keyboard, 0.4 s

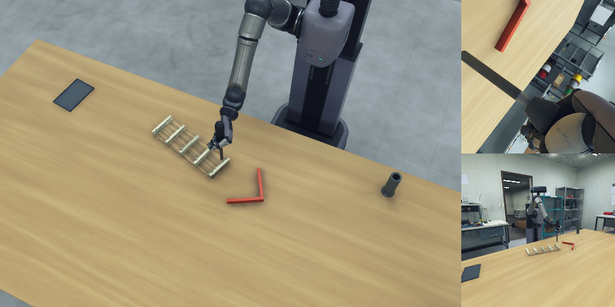R -81 1376 889, -80 41 -45, 51 6 -86, 0, tips 13 39 101, 20 39 104, 4 32 98, -9 33 66. Base. Camera 1552, -1 85 53, 100 1 0

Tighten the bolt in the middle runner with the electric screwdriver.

> a1 B 2 -93 0.0
